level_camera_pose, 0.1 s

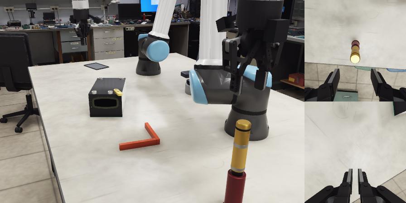R -338 240 1443, 1 100 1, -26 1 -97, 10. L 187 165 531, -1 100 0, 87 1 49, 58. Camera 471, 0 36 93, 100 -1 0
R416560611501600501474501403010 L547541383499600500587501549058

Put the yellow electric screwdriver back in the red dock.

done
